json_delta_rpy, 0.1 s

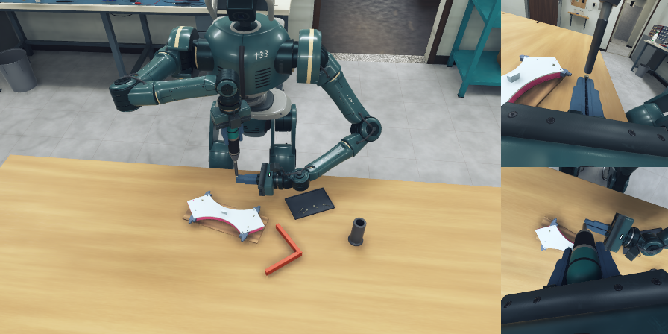R 333 -10 261, -1 0 -100, -48 88 1, 36. L 333 1 73, -2 -99 -10, -100 2 1, 2. Base. Camera 1281 192 1123, -69 -11 -72, -12 99 -4

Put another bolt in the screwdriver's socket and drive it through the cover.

{"right": {"position": {"x": -0.2, "y": 0.7, "z": -2.0}, "grip": 0.24}, "left": {"grip": 0.00}}
